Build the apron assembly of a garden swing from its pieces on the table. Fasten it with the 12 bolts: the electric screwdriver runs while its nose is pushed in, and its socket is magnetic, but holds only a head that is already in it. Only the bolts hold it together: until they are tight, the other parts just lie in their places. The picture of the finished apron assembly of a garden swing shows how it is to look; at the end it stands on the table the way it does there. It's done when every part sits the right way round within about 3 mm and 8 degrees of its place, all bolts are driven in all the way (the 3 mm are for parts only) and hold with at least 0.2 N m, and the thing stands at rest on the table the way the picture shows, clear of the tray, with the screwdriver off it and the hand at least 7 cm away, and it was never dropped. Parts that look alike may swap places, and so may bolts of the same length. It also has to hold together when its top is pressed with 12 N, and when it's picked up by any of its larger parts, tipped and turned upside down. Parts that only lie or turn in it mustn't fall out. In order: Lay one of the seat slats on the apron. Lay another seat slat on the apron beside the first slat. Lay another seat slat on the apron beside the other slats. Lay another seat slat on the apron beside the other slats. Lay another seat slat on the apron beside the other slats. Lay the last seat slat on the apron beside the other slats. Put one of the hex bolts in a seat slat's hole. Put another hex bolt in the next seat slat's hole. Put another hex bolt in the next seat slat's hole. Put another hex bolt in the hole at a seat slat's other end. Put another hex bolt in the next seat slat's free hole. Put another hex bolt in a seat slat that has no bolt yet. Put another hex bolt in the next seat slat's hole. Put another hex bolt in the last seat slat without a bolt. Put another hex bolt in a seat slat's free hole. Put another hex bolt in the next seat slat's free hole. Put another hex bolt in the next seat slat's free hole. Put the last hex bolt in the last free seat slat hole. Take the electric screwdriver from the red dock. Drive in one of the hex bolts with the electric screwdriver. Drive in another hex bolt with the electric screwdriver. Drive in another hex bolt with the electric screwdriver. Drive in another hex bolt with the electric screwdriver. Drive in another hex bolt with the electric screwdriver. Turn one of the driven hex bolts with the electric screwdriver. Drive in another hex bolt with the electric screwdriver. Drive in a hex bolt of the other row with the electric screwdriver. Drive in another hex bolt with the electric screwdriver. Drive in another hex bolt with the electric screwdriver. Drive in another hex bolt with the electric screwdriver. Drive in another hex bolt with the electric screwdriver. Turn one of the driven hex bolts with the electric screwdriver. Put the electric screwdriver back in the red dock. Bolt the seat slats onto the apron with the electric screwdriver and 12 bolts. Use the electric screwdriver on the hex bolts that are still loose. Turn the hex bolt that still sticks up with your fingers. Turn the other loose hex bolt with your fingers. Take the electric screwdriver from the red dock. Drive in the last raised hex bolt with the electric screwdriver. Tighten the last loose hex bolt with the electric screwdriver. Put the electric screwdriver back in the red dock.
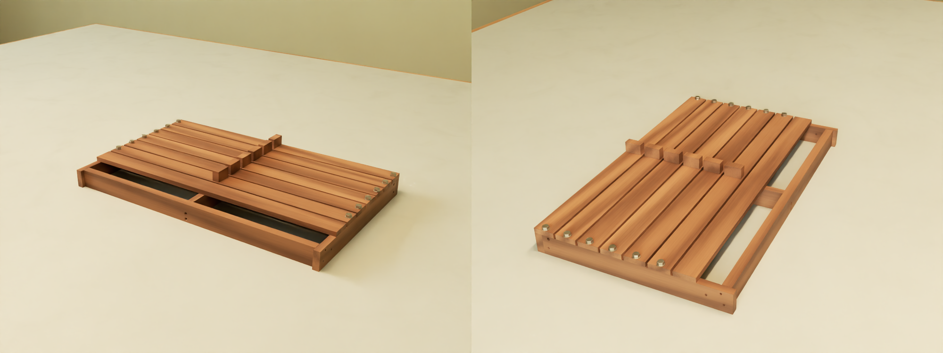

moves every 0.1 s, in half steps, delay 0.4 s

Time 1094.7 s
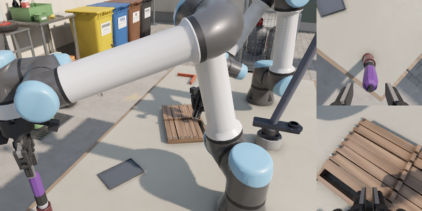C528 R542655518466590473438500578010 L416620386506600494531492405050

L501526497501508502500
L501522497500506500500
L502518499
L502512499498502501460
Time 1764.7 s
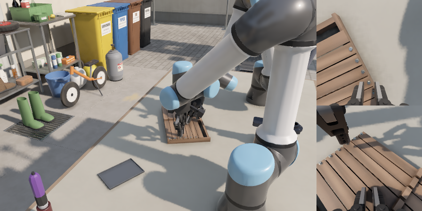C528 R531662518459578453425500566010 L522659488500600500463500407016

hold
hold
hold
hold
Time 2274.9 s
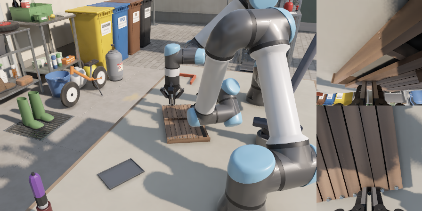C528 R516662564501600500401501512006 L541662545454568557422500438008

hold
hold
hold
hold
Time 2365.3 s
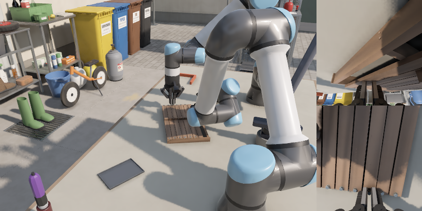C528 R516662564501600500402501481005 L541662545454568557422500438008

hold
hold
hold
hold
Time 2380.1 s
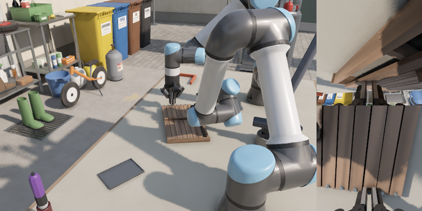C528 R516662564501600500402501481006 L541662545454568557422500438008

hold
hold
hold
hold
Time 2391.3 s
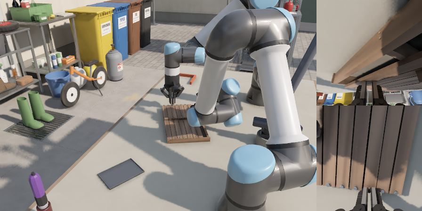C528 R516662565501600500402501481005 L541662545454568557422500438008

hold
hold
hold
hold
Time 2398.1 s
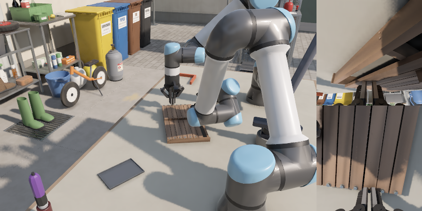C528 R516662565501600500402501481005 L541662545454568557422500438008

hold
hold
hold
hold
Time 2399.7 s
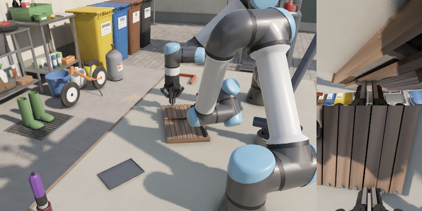C528 R516662565501600500402501481005 L541662545454568557422500438008

hold
hold
hold
hold
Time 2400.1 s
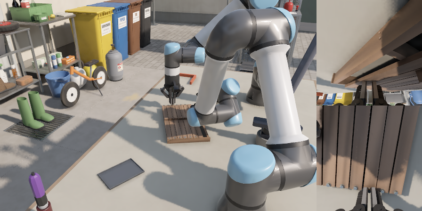C528 R516662565501600500402501481005 L541662545454568557422500438008

hold
hold
hold
hold
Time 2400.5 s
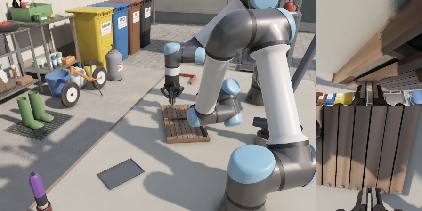C528 R516662565501600500402501481005 L541662545454568557422500438008

hold
hold
hold
hold
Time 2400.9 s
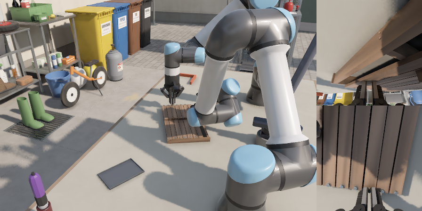C528 R516662565501600500402501481005 L541662545454568557422500438008

hold
L500532500495498496500
L500530500495492496500
L500532500494486497500
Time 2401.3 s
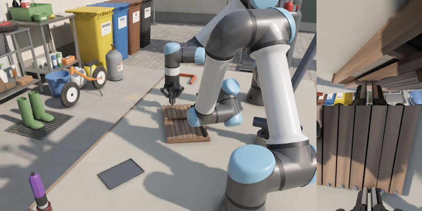C528 R516662565501600500402501481005 L541662545454568557422500438008

L500532500494484497500
L500530500495484496500
L500532500495482496500
L500532500494482497500
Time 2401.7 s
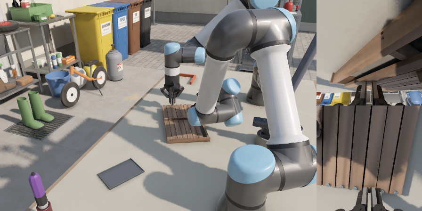C528 R516662565501600500402501481005 L541662545451568555425500433008

L502532499494484497500
L501532497495484496500
hold
hold
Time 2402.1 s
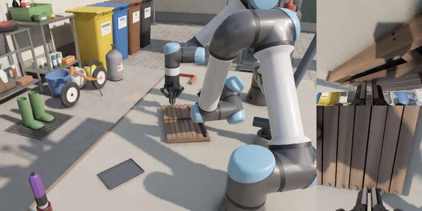C528 R516662565501600500402501481005 L541662546445568548434500425008

hold
hold
hold
hold
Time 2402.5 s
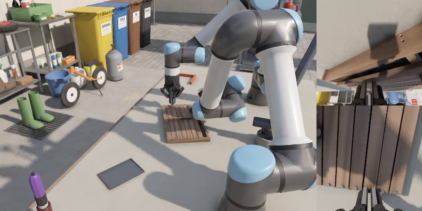C528 R516662565501600500402501481005 L541662546442568545440501420008

hold
hold
hold
hold
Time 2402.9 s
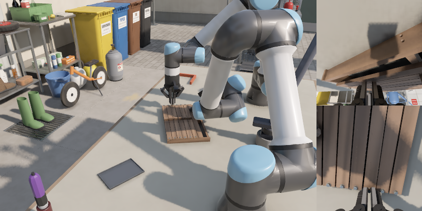C528 R516662565501600500402501481005 L541662546442568545440501420008

hold
hold
hold
hold
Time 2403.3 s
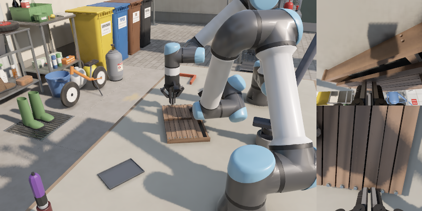C528 R516662565501600500402501481005 L541662546442568545440501420008

hold
hold
hold
hold
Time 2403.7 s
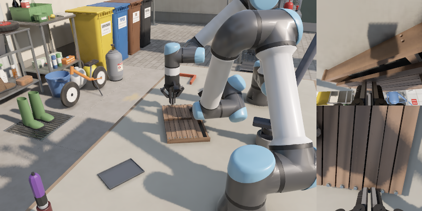C528 R516662565501600500402501481005 L541662546442568545440501420008

hold
hold
hold
hold
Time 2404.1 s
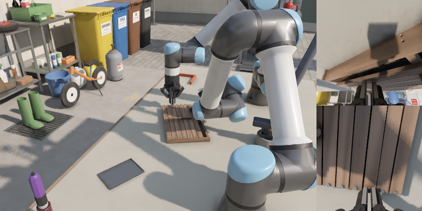C528 R516662565501600500402501481005 L541662546442568545440501420008

hold
hold
hold
hold
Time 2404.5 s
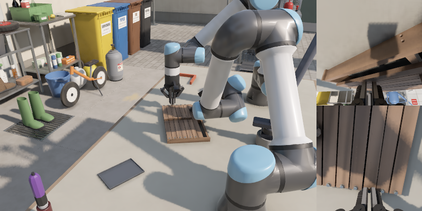C528 R516662565501600500402501481005 L541662546442568545440501420008

hold
hold
hold
hold
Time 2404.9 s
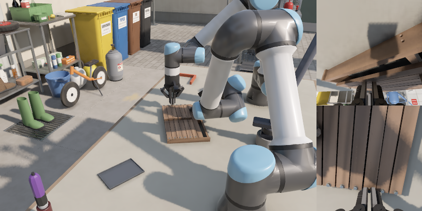C528 R516662565501600500402501481005 L541662546442568545440501420008

hold
hold
hold
hold
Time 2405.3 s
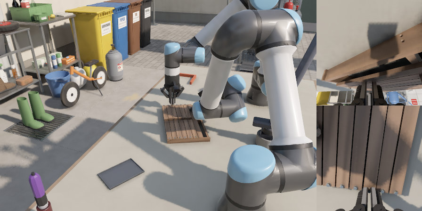C528 R516662565501600500402501481005 L541662546442568545440501420008

hold
hold
hold
hold
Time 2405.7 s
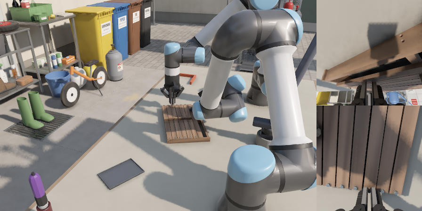C528 R516662565501600500402501481005 L541662546442568545440501420008

hold
hold
hold
hold
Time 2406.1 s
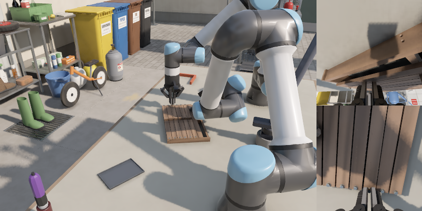C528 R516662565501600500402501481005 L541662546442568545440501420008

hold
hold
hold
hold
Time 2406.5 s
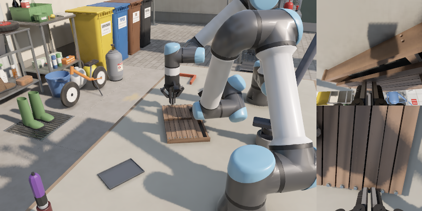C528 R516662565501600500402501481005 L541662546442568545440501420008

hold
hold
hold
hold
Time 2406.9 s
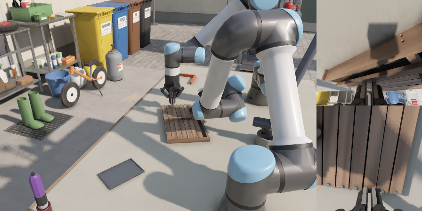C528 R516662565501600500402501481005 L541662546442568545440501420008

hold
hold
hold
hold
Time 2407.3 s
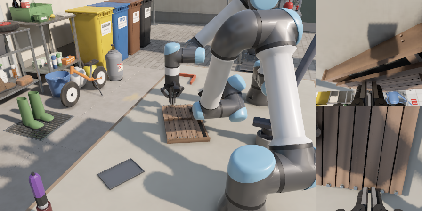C528 R516662565501600500402501481005 L541662546442568545440501420008

hold
hold
hold
hold
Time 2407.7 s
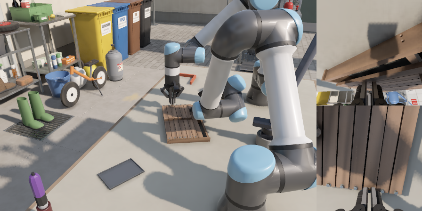C528 R516662565501600500402501481005 L541662546442568545440501420008

hold
hold
hold
hold
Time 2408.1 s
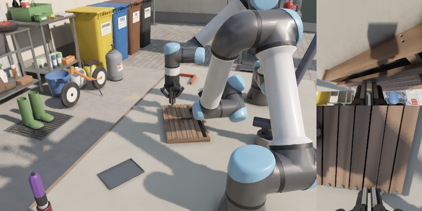C528 R516662565501600500402501481005 L541662546442568545440501420008

hold
hold
hold
hold
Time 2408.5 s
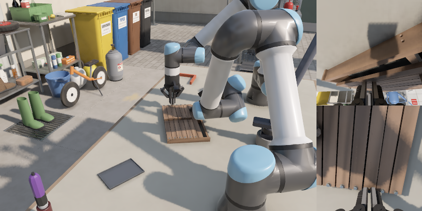C528 R516662565501600500402501481005 L541662546442568545440501420008

hold
hold
hold
hold
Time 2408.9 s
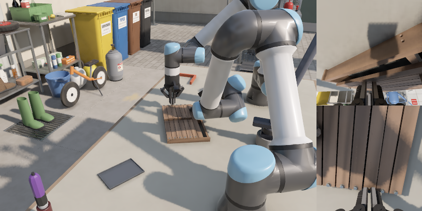C528 R516662565501600500402501481005 L541662546442568545440501420008

hold
hold
hold
hold
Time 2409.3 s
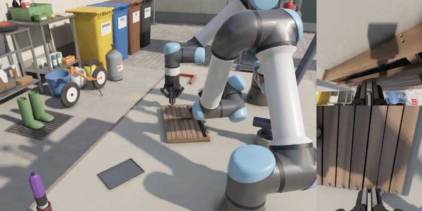C528 R516662565501600500402501481005 L541662546442568545440501420008

hold
hold
hold
hold
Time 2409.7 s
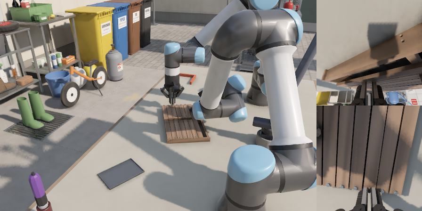C528 R516662565501600500402501481005 L541662546442568545440501420008

hold
hold
hold
hold
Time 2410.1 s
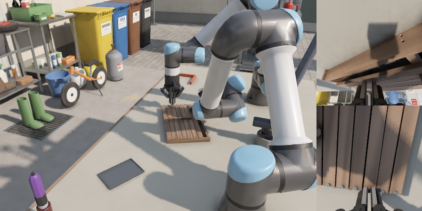C528 R516662565501600500402501481005 L541662546442568545440501420008

hold
hold
hold
hold
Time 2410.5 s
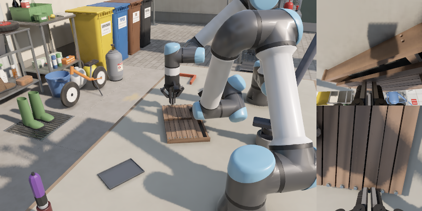C528 R516662565501600500402501481005 L541662546442568545440501420008

hold
hold
hold
R498502501500500500490
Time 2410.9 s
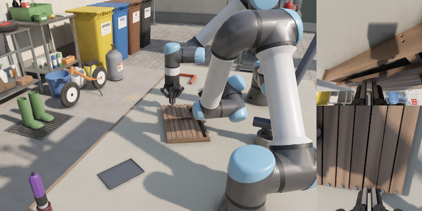C528 R516662565501600500402501481005 L541662546442568545440501420008

hold
hold
R500504500
hold
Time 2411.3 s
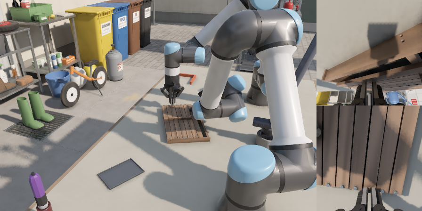C528 R516662565501600500402501481004 L541662546442568545440501420008

hold
hold
hold
hold
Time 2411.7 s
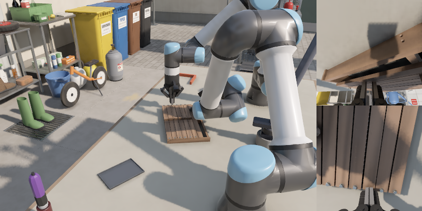C528 R516661565501600500402501481000 L541662546442568545440501420008

hold
hold
hold
hold
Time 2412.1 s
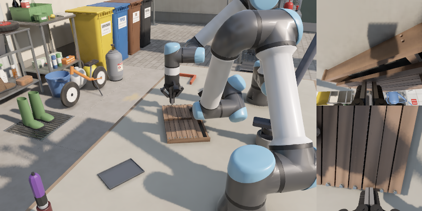C528 R516661565501600500402501481000 L541662546442568545440501420008

hold
hold
hold
hold
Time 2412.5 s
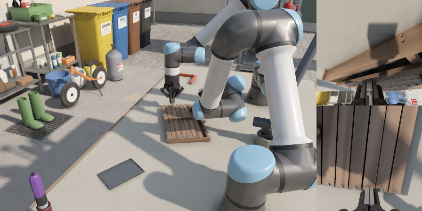C528 R516661565501600500402501481000 L541662546442568545440501420008

hold
hold
hold
R503504501
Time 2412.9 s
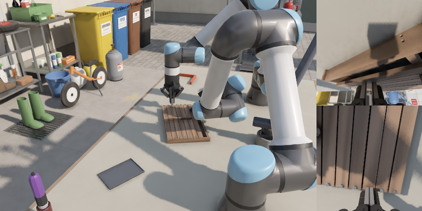C528 R516661565501600500402501481000 L541662546442568545440501420008

hold
hold
hold
hold
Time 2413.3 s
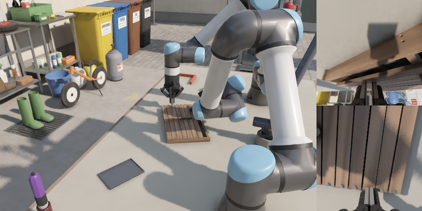C528 R516661565501600500402501481000 L541662546442568545440501420008

hold
hold
hold
hold
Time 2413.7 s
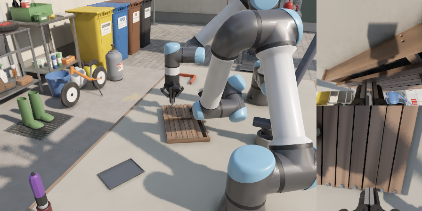C528 R516661565501600500402501481000 L541662546442568545440501420008

hold
hold
hold
hold
